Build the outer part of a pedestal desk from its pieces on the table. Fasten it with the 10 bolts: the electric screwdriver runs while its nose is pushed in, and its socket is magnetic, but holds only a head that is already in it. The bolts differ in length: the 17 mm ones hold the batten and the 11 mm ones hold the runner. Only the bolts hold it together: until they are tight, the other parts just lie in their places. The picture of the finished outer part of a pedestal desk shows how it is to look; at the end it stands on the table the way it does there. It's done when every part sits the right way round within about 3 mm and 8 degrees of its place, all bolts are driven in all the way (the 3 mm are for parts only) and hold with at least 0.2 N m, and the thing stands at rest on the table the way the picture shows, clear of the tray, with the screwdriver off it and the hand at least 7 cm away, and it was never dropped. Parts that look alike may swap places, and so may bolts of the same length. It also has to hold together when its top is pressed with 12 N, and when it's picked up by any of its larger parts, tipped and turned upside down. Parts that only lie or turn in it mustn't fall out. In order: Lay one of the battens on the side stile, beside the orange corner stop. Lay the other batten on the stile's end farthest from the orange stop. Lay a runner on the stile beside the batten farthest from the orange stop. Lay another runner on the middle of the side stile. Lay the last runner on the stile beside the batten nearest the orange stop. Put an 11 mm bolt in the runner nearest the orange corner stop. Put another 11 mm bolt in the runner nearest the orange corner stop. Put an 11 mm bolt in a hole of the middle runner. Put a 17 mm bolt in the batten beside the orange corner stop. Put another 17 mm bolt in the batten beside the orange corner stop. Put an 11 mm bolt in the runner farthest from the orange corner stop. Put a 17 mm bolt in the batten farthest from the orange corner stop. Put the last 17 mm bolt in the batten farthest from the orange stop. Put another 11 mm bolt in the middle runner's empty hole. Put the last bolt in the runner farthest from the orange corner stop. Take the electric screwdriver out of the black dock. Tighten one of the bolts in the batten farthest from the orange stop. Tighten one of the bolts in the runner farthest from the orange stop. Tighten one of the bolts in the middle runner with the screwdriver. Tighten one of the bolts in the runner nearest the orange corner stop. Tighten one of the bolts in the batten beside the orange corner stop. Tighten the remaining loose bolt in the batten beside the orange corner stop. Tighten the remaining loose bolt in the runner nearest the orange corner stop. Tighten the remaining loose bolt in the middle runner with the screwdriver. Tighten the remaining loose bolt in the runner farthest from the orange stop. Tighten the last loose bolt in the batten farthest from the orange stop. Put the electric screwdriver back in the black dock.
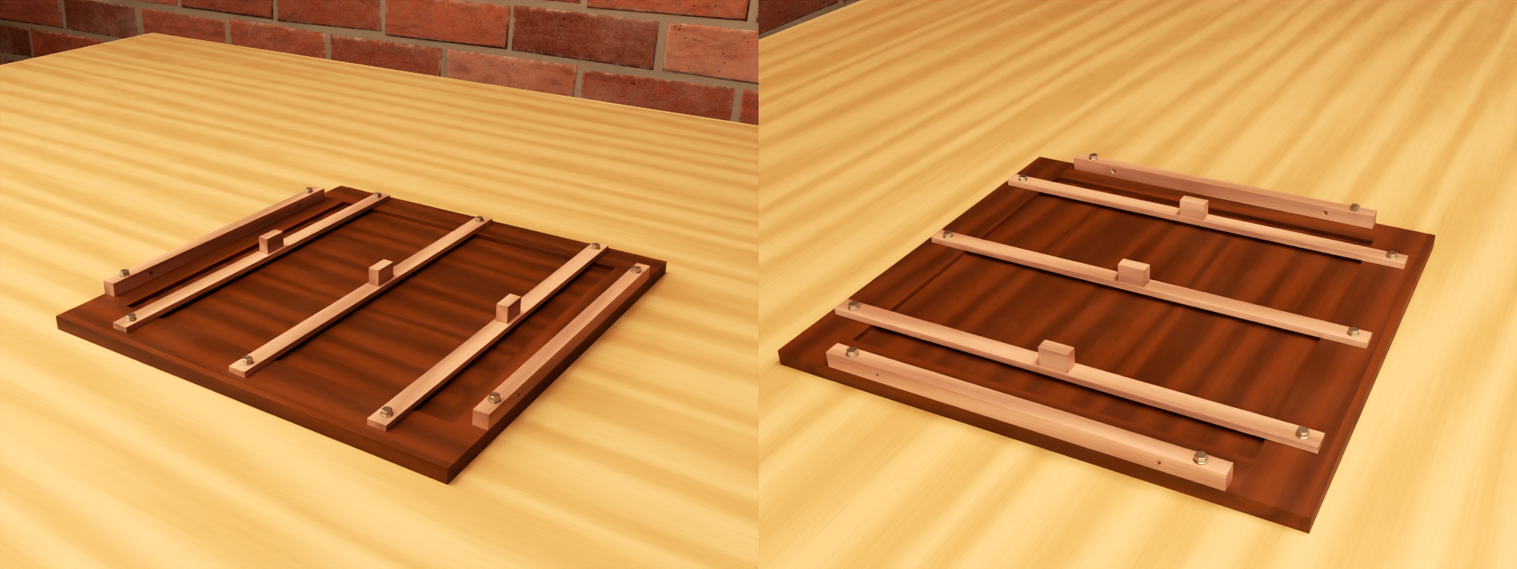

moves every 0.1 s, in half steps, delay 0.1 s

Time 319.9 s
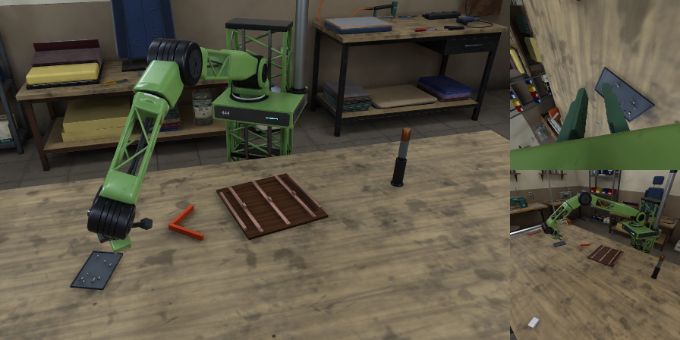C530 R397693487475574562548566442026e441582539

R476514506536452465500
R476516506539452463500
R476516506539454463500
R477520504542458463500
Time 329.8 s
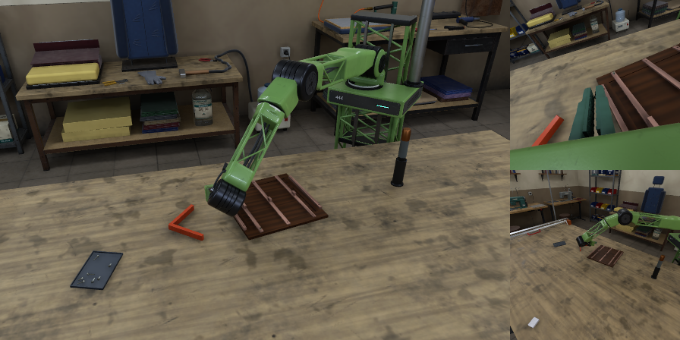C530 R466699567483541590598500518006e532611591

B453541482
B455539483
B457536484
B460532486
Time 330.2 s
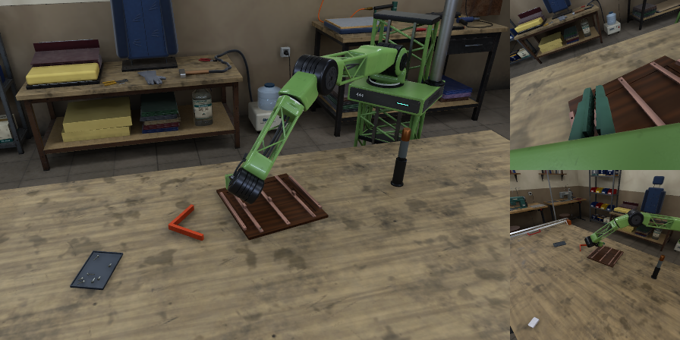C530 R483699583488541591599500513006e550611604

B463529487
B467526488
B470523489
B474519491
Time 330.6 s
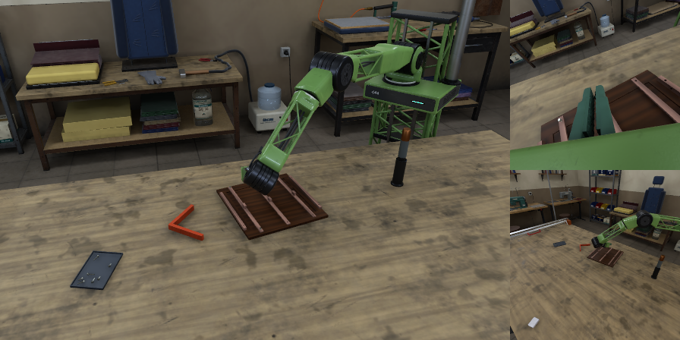C530 R496699596492541591600500509006e564611613

B478516492
B483513494
B487509495
B492506497
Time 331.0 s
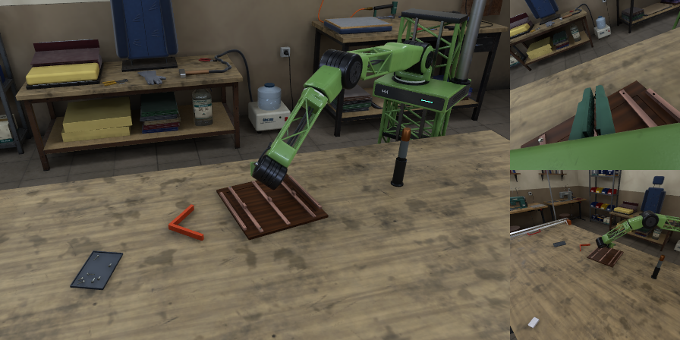C530 R504699603494541591600500506006e572611619

hold
hold
hold
hold
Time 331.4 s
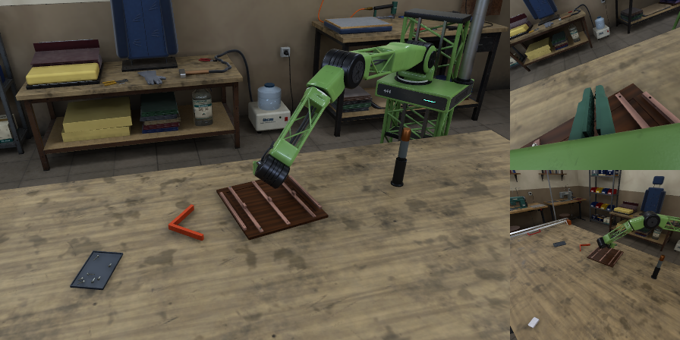C530 R506699604494541591600500506006e574611620

hold
hold
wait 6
R499500498499498498500
R496502498495492494500
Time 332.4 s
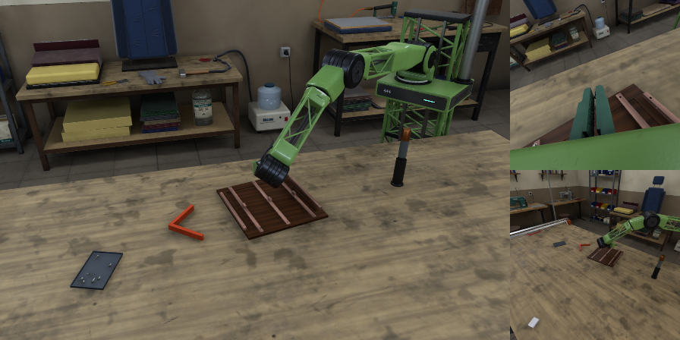C530 R506699604495541591600500506006e574611620

R493504498490484485500
R489506496485472476500
R485510495478462469500
R482510492474456461500
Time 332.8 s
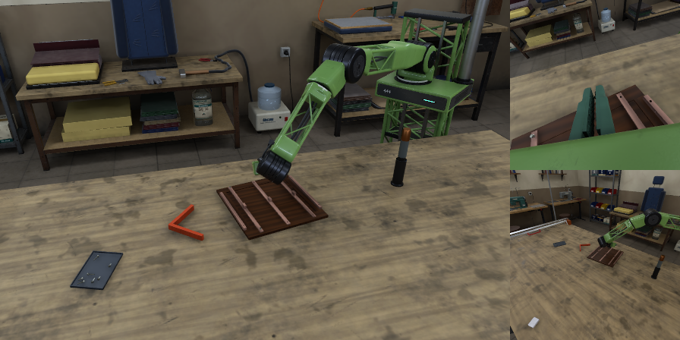C530 R504700604489547587598491518006e575604621

R481510493472454458500
R484512490470452457500
R485510489469452458500
R485510489469452458500
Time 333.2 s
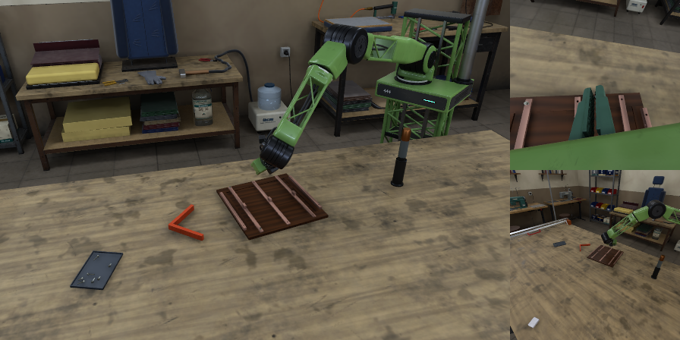C530 R500702602479568570580470552006e575588626

R486510491470452457500
R488508489472452458500
R491508489472452458500
R492508491473454460500
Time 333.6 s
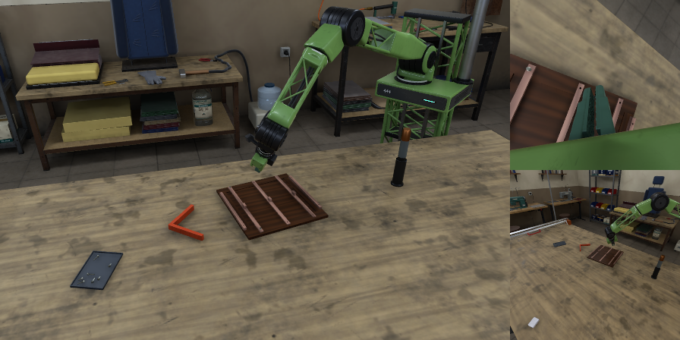C530 R498704600482587546545465582006e572576634

R494506490473456463500
R495504491473458463500
R496504493474458461500
R495506494474458461500
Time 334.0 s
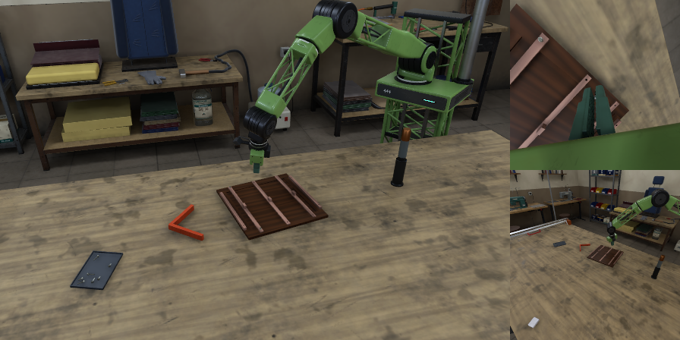C530 R497705598496597524506476597006e566572642

R496510493475460463500
R498514494479468470500
R499520496484476479500
R502522499492488488500
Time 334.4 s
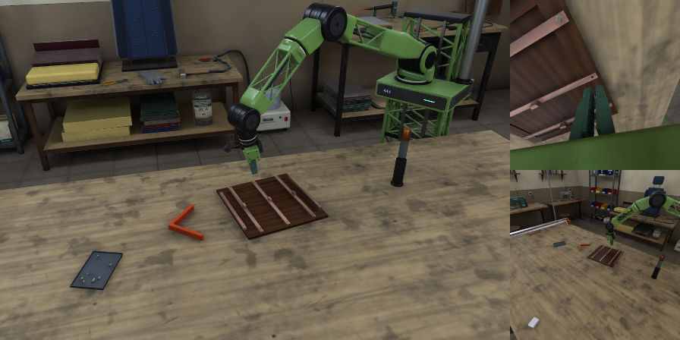C530 R496707596516598509475495597006e559577648

R502518499
R502510499
hold
hold
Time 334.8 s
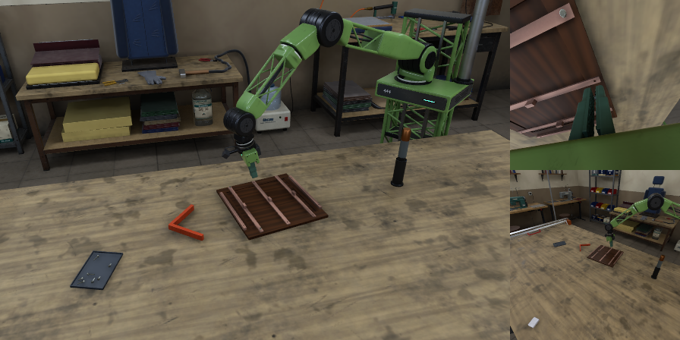C530 R496711596520598507469500595006e557581649

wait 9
R498502501
R498504501
R497506500
R496508498
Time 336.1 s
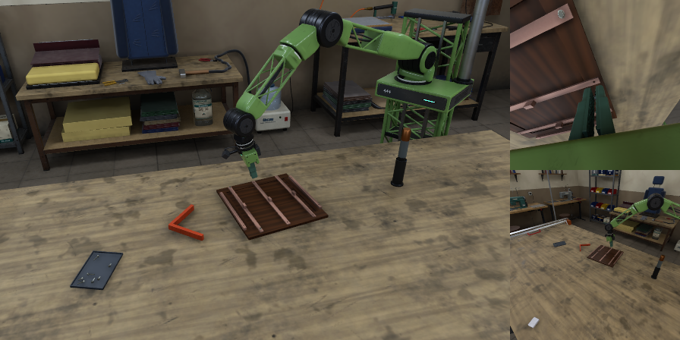C530 R496711596520598507469500595006e557581649

R496510498
R496510498
R496508498
R496508498
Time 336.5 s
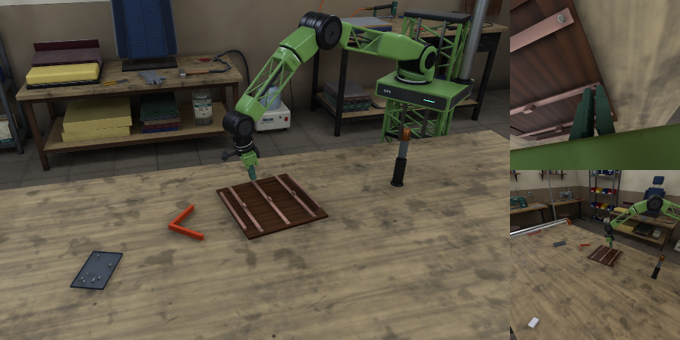C530 R495713596521598507469500595006e556584649

R497510500
R499510498
R499508498
R499506498
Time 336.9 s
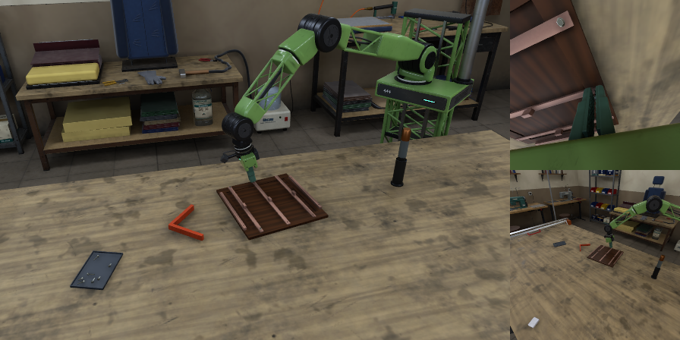C530 R494715596521598507469500595006e555586648

R500506500
R500506500
R500506500
R500506500
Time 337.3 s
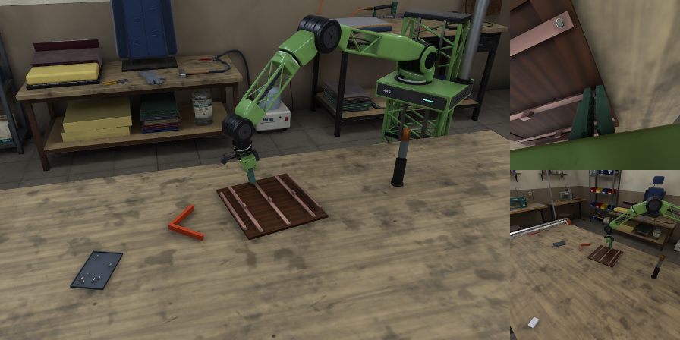C530 R494717595520598507469500595006e555587648

R500506500
R500506500
hold
R500500500
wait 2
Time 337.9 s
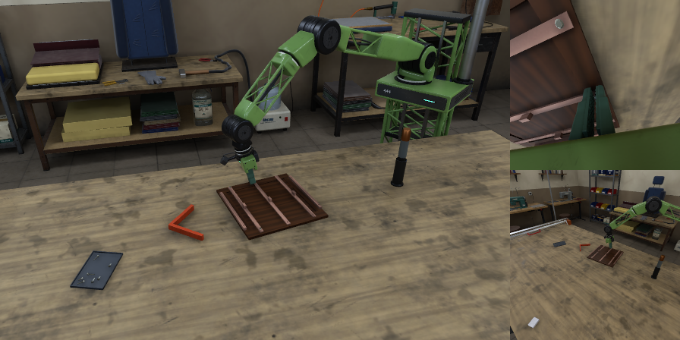C530 R494717595520598507469500595006e555587648

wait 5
R502502499
hold
R502502499500498500500
R503502500
R501502502
R500502503
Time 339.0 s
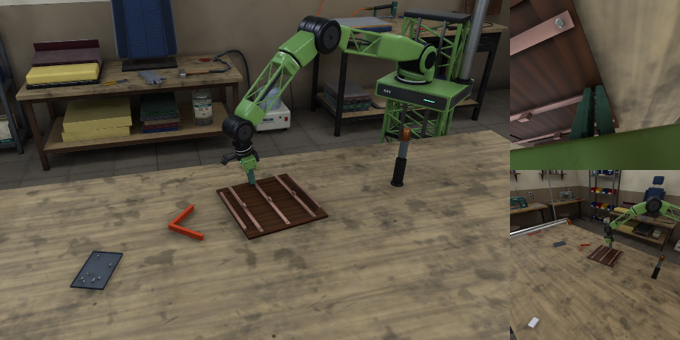C530 R494717595520598507469500595006e555587648

R497502503
R497502500
R497502497
R500502494
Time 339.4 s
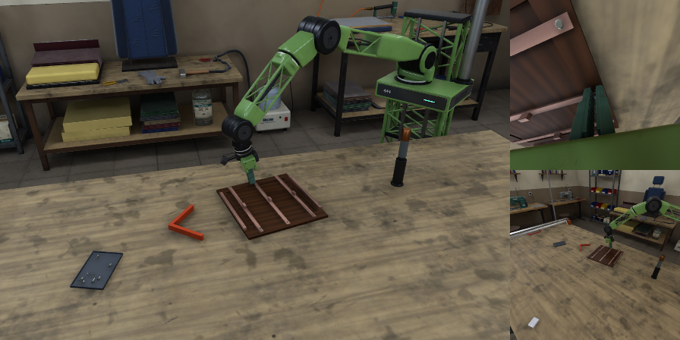C530 R494717596520598507469500595006e555587648

R503502495
hold
R504504502
hold
